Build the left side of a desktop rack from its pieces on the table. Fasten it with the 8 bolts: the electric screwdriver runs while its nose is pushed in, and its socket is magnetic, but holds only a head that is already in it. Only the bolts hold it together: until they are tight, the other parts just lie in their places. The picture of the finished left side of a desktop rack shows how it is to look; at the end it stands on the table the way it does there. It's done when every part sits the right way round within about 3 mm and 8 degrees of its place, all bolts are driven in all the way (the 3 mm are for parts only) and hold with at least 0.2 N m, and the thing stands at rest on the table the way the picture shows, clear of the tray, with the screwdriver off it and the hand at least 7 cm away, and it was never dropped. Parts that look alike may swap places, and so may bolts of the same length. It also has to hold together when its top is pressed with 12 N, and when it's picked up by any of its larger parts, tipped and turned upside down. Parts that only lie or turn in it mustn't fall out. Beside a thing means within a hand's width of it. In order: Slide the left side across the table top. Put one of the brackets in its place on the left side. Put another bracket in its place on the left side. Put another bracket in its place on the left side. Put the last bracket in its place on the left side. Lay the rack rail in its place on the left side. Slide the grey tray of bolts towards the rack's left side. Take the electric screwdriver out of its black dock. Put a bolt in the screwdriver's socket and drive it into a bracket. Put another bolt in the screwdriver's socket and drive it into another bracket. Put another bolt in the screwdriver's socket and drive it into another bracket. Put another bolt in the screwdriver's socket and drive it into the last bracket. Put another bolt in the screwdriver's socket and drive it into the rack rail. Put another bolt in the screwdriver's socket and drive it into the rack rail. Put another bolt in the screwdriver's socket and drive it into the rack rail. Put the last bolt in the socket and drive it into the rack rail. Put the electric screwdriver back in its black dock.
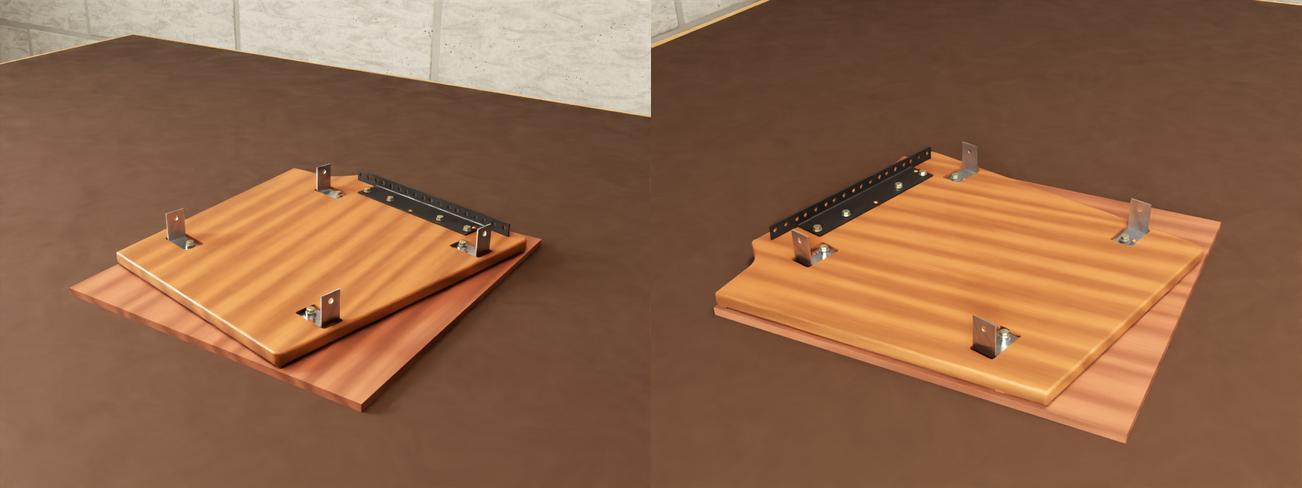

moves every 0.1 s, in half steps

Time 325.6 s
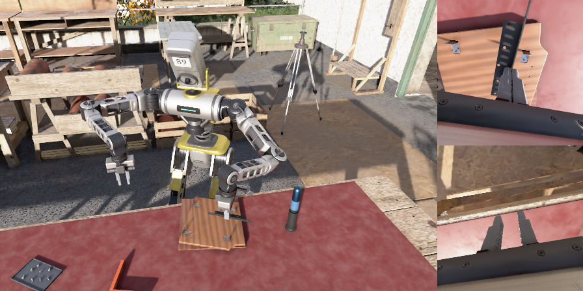C532 R399719520500600500597500522026e356658577 L509727474501600502472502404000e560688521

L424522443498492500500
L426520443498492500500
L430520444498492500500
L440526454498492500500
L455534465498494500500
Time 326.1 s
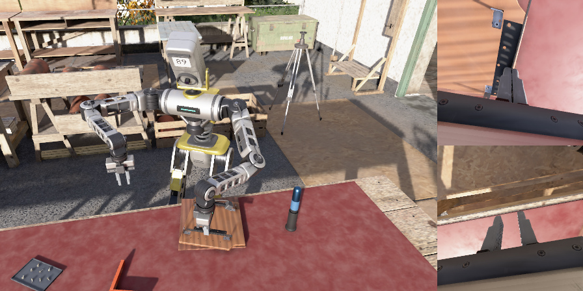C532 R399719520500600500597500522026e356658577 L490733459501600501480502402000e536688513

L475538479
L490540490
L497532497
L500520500500500502500
L500510502
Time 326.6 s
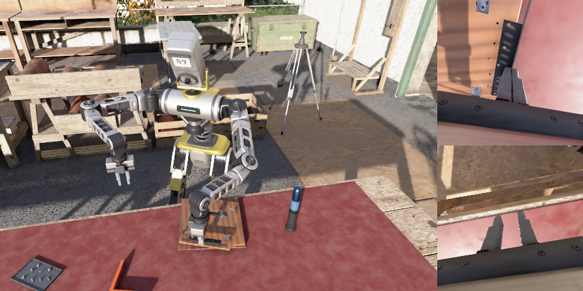C532 R399719520500600500597500522026e356658577 L486741457501600501481501402000e530689512

hold
hold
hold
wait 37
L500500502
L500504508
